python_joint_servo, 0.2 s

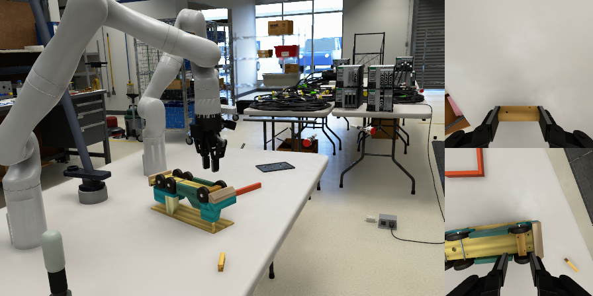R joints 17 37 -25 79 15 67 19, 505 -53 195, -1 2 -100, 89 -46 -2, 36. L joints -62 32 24 113 -20 40 126, 144 717 84, 0 -2 -100, -47 -88 2, 57. Camera 990 -1061 509, -39 89 -24, 92 39 -4
right.servo_j([0.289, 0.645, -0.444, 1.387, 0.266, 1.165, 0.336])
right.gripper.move(0.036)
left.servo_j([-1.078, 0.563, 0.412, 1.976, -0.357, 0.691, 2.197])
left.gripper.move(0.057)

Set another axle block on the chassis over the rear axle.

right.servo_j([0.259, 0.561, -0.425, 1.366, 0.148, 1.207, 0.164])
right.gripper.move(0.034)
left.servo_j([-0.986, 0.486, 0.432, 1.986, -0.295, 0.820, 2.138])
left.gripper.move(0.048)
